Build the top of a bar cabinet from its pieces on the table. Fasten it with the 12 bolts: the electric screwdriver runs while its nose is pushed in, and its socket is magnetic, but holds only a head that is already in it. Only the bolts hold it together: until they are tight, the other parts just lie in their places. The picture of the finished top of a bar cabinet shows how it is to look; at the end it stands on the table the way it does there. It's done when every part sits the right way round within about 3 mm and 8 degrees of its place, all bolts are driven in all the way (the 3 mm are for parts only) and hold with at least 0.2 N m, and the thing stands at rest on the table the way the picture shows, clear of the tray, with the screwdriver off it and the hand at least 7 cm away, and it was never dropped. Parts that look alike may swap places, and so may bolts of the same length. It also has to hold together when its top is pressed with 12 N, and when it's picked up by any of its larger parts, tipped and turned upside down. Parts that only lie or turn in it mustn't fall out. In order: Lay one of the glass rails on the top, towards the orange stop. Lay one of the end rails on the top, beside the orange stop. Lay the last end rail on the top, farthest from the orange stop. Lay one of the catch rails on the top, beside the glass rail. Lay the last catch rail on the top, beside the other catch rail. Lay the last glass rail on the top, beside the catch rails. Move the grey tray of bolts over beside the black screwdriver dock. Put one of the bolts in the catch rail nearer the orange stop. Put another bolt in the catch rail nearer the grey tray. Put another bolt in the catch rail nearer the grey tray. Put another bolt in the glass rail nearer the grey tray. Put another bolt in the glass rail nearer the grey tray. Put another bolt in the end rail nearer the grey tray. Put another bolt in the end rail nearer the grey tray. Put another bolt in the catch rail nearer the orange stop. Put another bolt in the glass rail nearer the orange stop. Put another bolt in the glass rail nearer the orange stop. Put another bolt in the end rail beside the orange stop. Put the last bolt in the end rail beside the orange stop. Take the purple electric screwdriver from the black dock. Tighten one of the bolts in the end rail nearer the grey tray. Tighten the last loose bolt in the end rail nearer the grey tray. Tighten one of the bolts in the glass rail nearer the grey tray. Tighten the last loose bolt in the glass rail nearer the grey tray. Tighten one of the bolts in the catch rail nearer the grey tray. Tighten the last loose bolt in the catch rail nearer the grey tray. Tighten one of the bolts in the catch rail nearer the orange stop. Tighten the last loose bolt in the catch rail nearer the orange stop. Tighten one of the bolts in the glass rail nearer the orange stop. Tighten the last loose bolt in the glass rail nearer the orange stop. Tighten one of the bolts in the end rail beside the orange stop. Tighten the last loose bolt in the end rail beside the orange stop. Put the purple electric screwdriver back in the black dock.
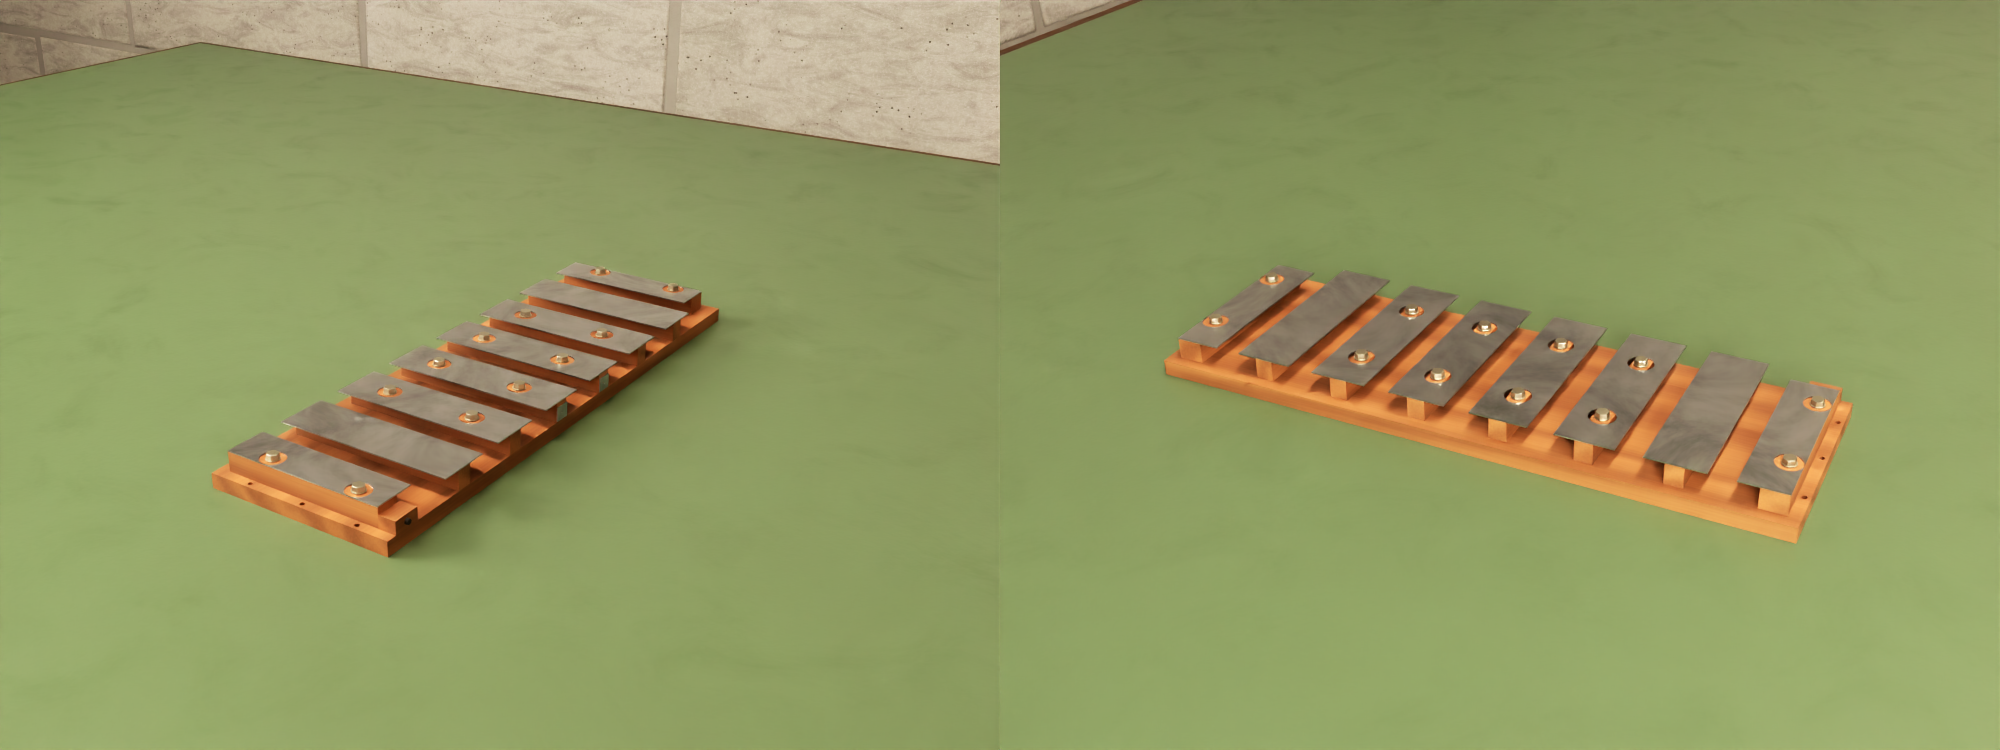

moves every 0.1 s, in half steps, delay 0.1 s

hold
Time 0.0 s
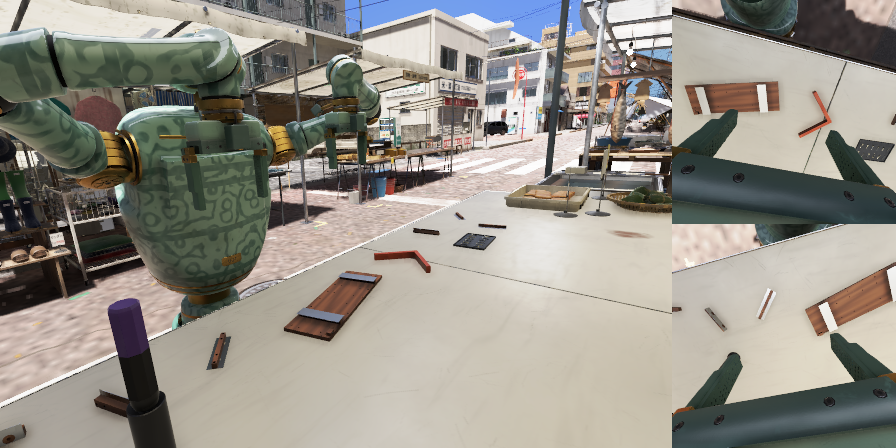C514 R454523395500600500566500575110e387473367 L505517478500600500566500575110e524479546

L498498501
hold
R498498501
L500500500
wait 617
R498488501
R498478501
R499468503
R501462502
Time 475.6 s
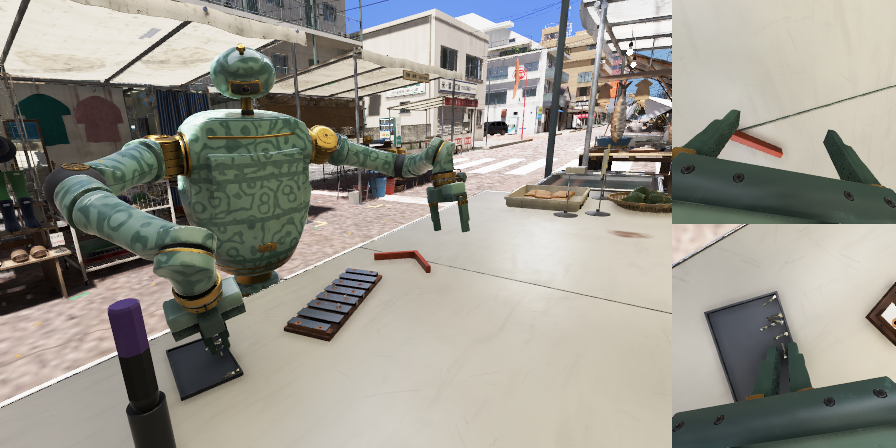C514 R442586386496593537587485547012e384515401 L575567487512598483539480410105e556528566

R501506502
R500506500
R500506500
hold
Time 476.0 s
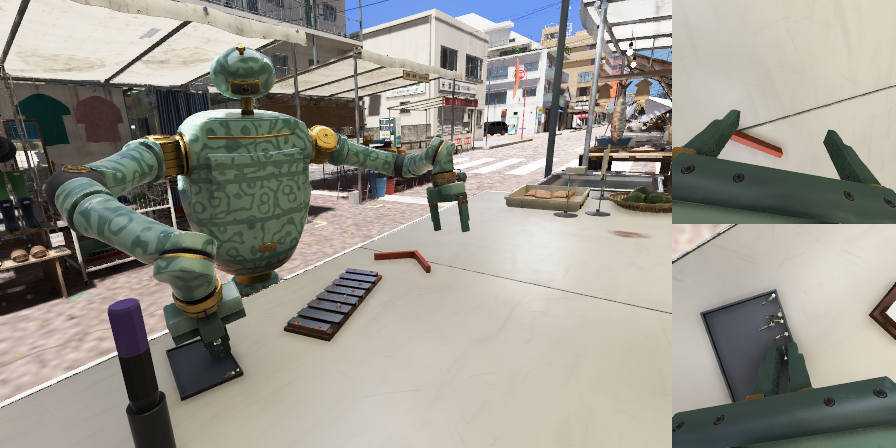C514 R442588386497593537588485546012e384516401 L575567487512598483539480410105e556528566

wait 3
R498500501
hold
R501500502
R501502502500500500495
hold
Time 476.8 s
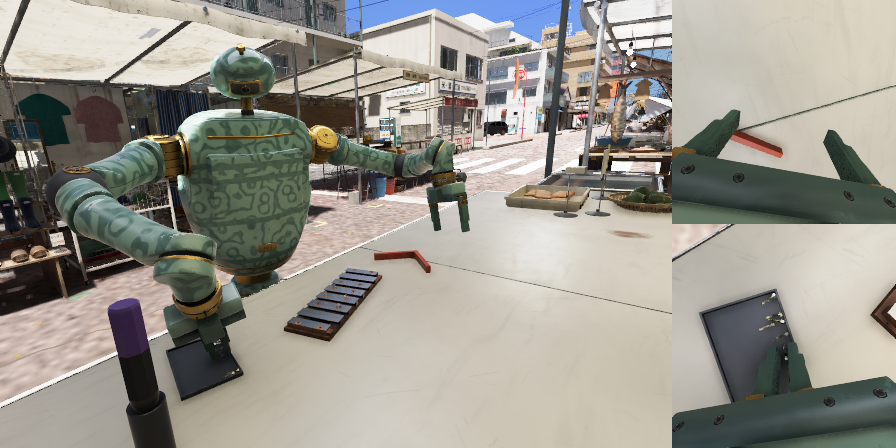C514 R442588386497593537588485546012e384516401 L575567487512598483539480410105e556528566

hold
R498500501500492500500
R497500499500482500500
R499500498500474500500
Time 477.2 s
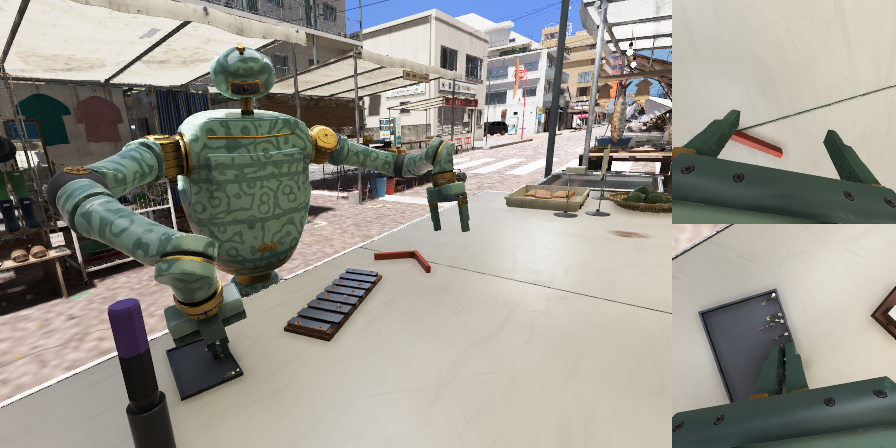C514 R442588386496593537587485548006e385516401 L575567487512598483539480410105e556528566

R497500499500466500500
R497500497499462498500
R497500497497460499500
R497500497498460501500
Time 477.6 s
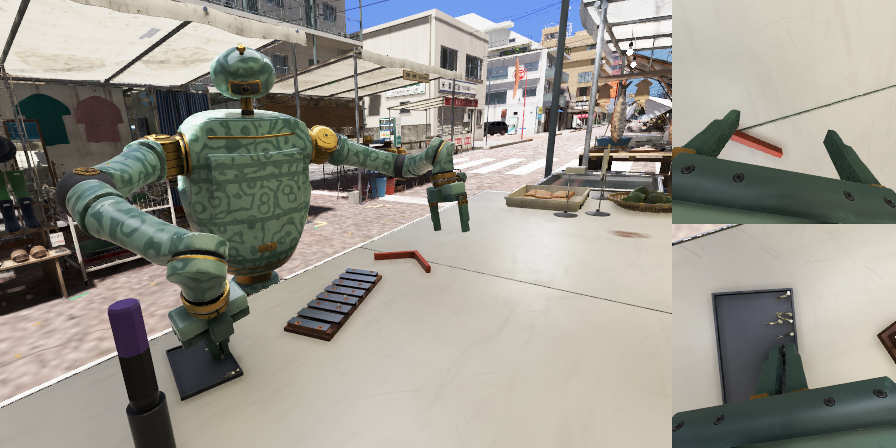C514 R441588386487593534569484570006e389517402 L575567487512598483539480410105e556528566

R497500497500462500500
R496500495500462500500
R496500495498460501500
R497500497496460501500
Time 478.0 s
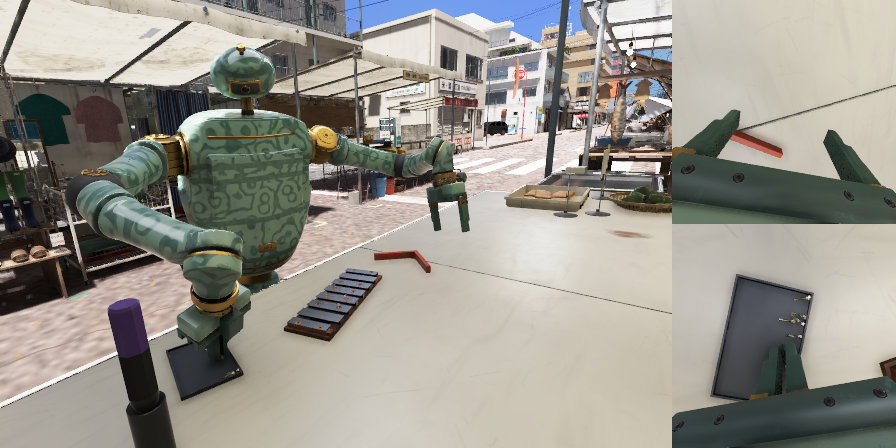C514 R441588385477593528545484588006e393518402 L575567487512598483539480410105e556528566

R497500497494462500500
R497502497494462500500
R496502495492462501500
R499502496491464499500
